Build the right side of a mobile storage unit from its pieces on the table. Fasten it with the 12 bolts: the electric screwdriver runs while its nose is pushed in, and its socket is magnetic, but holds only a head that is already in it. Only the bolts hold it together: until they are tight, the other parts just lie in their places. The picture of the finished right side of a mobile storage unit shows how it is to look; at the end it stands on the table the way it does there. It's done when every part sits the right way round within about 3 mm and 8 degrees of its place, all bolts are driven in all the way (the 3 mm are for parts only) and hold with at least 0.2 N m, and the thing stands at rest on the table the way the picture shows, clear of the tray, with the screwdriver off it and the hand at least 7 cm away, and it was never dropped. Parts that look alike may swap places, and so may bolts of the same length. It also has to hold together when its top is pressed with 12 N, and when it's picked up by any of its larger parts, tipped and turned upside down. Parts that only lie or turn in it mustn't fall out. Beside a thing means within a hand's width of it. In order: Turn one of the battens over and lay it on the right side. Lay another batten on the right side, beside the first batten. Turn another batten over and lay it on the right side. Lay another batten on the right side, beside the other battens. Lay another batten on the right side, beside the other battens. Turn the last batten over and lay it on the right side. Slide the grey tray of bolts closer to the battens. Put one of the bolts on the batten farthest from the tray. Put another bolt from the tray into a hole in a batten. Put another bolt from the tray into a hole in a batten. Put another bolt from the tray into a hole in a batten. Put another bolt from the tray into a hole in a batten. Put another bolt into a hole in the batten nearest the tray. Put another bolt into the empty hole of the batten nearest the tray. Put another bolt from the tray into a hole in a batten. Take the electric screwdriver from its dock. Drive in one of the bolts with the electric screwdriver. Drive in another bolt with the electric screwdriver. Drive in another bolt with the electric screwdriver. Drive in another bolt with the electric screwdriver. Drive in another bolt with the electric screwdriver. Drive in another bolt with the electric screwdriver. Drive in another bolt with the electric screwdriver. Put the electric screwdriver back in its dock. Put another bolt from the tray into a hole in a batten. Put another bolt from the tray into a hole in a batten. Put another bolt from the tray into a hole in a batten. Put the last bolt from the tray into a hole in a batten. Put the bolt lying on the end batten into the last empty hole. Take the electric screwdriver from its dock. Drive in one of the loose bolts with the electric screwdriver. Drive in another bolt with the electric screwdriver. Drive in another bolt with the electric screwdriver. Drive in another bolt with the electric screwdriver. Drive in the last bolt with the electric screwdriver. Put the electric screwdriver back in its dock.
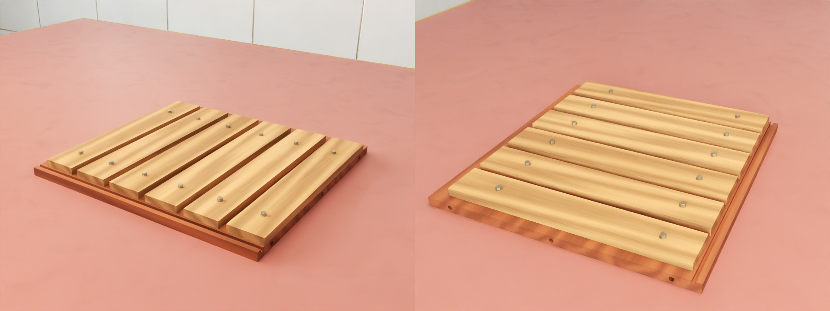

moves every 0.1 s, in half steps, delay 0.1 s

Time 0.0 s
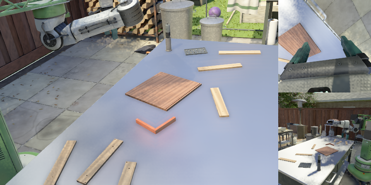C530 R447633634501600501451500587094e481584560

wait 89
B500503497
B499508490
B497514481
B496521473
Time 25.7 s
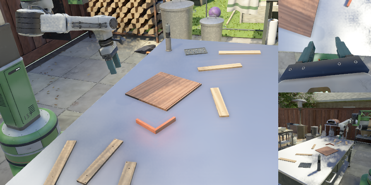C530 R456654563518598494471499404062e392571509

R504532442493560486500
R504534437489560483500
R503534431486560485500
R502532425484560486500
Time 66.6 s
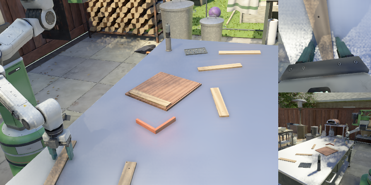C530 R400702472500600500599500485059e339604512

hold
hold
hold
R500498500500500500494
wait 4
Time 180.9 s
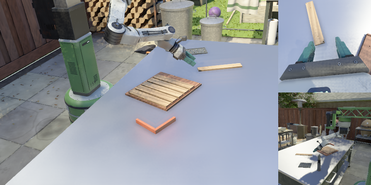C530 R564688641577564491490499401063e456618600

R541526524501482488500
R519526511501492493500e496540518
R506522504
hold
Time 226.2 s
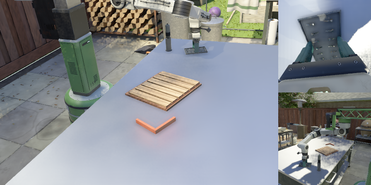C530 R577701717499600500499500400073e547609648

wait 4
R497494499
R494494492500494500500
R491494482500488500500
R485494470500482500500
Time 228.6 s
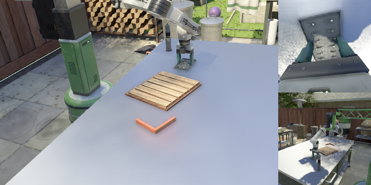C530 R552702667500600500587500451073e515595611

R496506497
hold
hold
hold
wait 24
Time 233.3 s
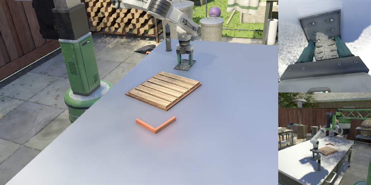C530 R552702666500600499587500451068e515595611

R501458502502492499500
R501452502502482499460
R501456502504468498460
R504466503505454497460
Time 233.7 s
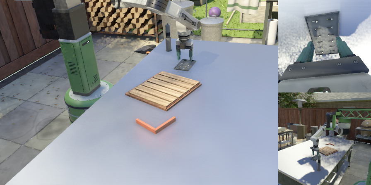C530 R552693667500600500591500459068e514589610

R504480504506446499500
R504488504506442499460
R504494504507440501460
R502498504507440501468
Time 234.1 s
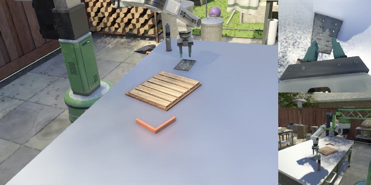C530 R553689668500600505600500498038e512586609

R503500505510442502500
R505500506511442504500
R506500508516442505500
R507498510521444510500
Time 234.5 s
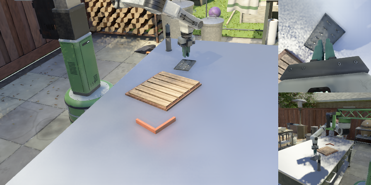C530 R554689669495599511592500540011e511588608

R507498510524448517500
R508498512527452522500
R509496513530456528500
R509494513531460531500
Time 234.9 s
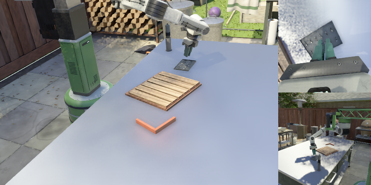C530 R556688671476594524572500570011e512597609

R509496513530464537500
R509496513529466539500
R511498512526468543500
R509500509524468544500
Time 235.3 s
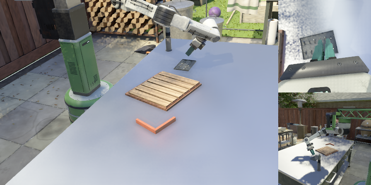C530 R558687674445577533551500586011e521608616

R508504507519470542500
R509510504514474536500
R508520503510478529500
R505528502506484521500
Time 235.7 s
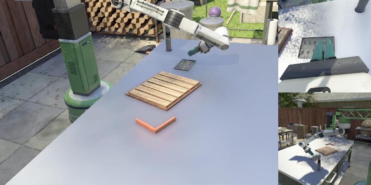C530 R560689675420553528533499594011e535619633

R503530501502490513500
R500526500
R500516500
hold
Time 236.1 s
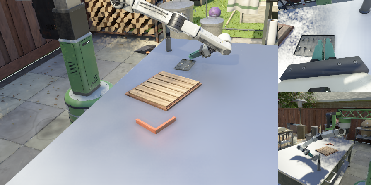C530 R560694675415546525527500596011e540627645

hold
hold
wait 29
R496500500
R486502503500504500500
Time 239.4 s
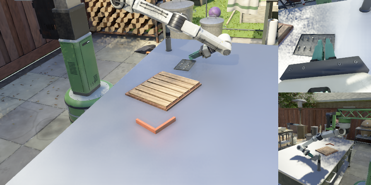C530 R561695675415547524527500596011e540627645

R474504506500508500500
R462508510500512500500
R455510514500514500500
R459512512500514500500
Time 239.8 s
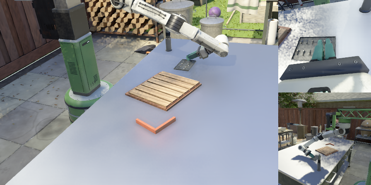C530 R556696676416547528532500595011e536628639

R469512509500510500500
R482514505502506499500
R492514502
hold
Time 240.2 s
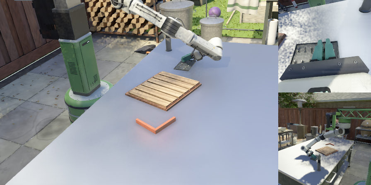C530 R549699678419547534539500592011e530629633

R500502500
R500500500500500500496
hold
hold
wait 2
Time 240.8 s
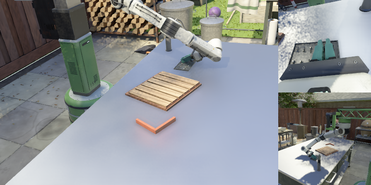C530 R549700678419547535539499592011e530630633

hold
hold
R500500500500500500497
hold
hold
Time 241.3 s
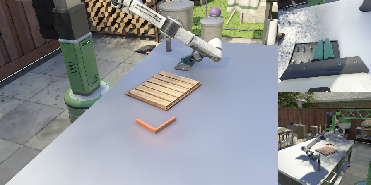C530 R549700678419546535539499592006e530630633

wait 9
R500490500
R499476498
R495458485497502495500
R486446464495506489500
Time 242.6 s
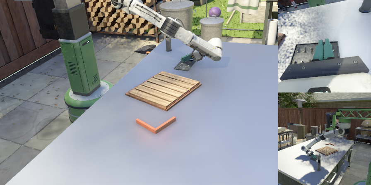C530 R549698678419547535539500592006e530629632

R476448440490512480500e445432418
R471464421486514473500
R467480404485516470500
R465492401485518470500
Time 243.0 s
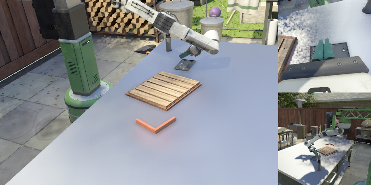C530 R545688667428559536545500589006e519616616

R465498399483518471500
R466502398481516471500
R465504396478516471500
R465504396477518472500e399452464
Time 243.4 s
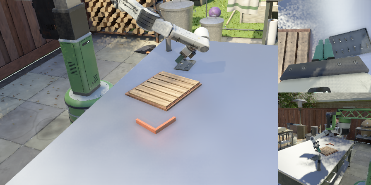C530 R537687646448578536556500583006e497606602

R465504396477518472500
R467502396477516473500
R467500396476516474500
R467504396474518475500
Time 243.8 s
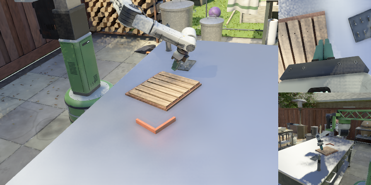C530 R530688624470591527566500575006e476597596

R465502396474518475500
R466500394474518475500
R465500395472516476500
R464498393470516477500
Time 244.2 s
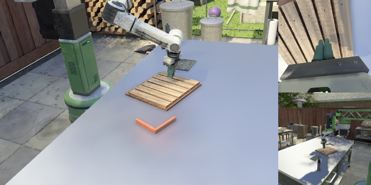C530 R523689602489599511575501566006e457592596

R464498393471516479500
R464500393469518480500
R466502398470518481500
R468502406474516484500
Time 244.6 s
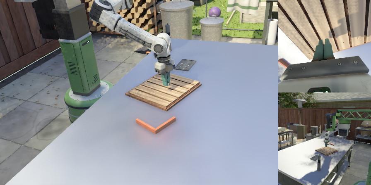C530 R515689579505599491583501556006e443589599

R473504420478512487500
R476506436479510490500
R483510453485508492500
R489514470490504494500
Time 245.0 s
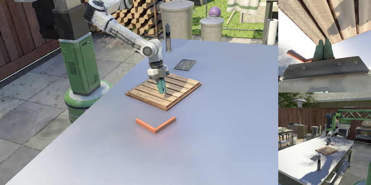C530 R509690562513595473588501547006e436590600

R495518485494502496500
R497518495
R500514500
R500506500
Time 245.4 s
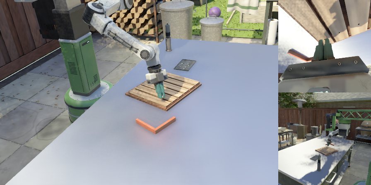C530 R508693558515594468589501545006e435593601

hold
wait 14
R498500501
R498504501
R498508501
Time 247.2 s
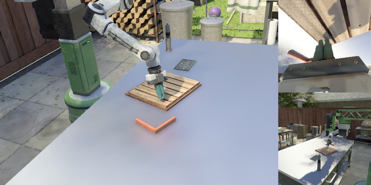C530 R508694558515594468589501545006e435593600

R500510500
R500508500
R500506500
hold
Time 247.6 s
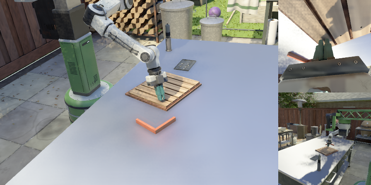C530 R508696558515594468589501546006e435594600

R500502500
R500502500
hold
hold
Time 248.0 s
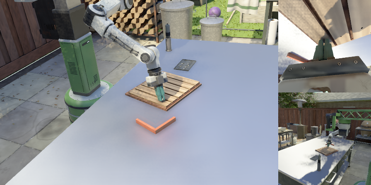C530 R508697558515594468589501545006e436595600

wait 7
R501500502
R501502502
R500502500500500500507
hold
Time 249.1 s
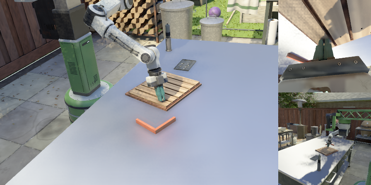C530 R508697558515594468589501545006e436595600

hold
hold
hold
hold
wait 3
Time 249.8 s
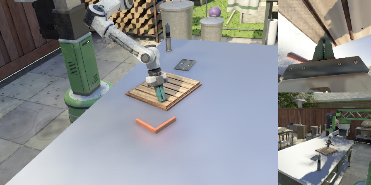C530 R508697558515594468589501545013e436595600

hold
R500492500
R500478500
R505470511504498503500
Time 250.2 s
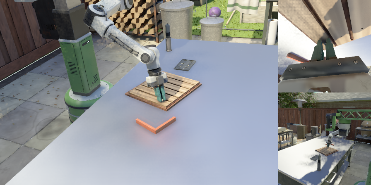C530 R508697558515594468589501545013e436595600

R513468529509496504500
R526474556518492509500
R535478579525486514500
R546488595531484518500
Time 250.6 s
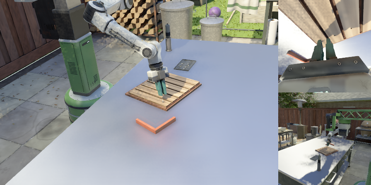C530 R510691564513596475588501548013e437590600

R548494603532482519500
R549496605531482522500
R546496604531482522500
R545498603530484523500
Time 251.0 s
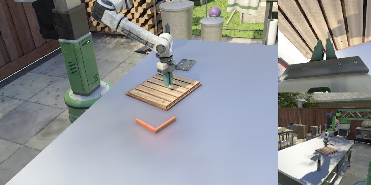C530 R520689584501600497581501559013e449590597

R545500603530484523500
R547498602529482526500
R547498602529482526500
R546496600527482527500
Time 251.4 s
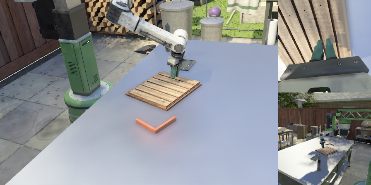C530 R530688606483597517573501569013e467594596

R543496599525484528500
R541496598525484528500
R542496600524482530500
R543496599524482530500
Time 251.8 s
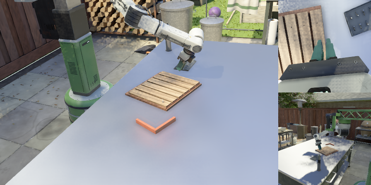C530 R539688627461587532564500577013e488601599

R545496598522482529500
R544496596520484530500
R546498595521484532500
R543506590518484531500
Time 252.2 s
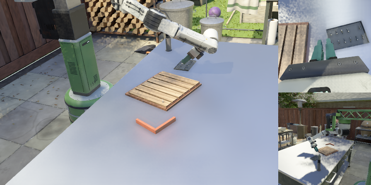C530 R549687647439570538553500585013e511611609

R540512583516484528500
R532518567512488523500
R522528547508492516500
R512530528505494509500
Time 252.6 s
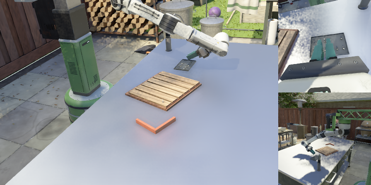C530 R557689664423551538544500590013e530623628

R505528511
R501518502501500502500
hold
hold
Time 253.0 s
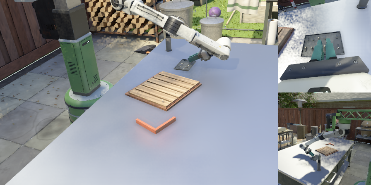C530 R559695668419546537542499591013e534629635

hold
hold
R500500500
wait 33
R498500501
R487502505500498500500
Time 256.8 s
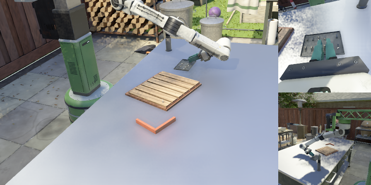C530 R559695668419546537542499591013e534629636

R475504508
R464506514499498498500e483490475
R460508518500496500500
R463512516
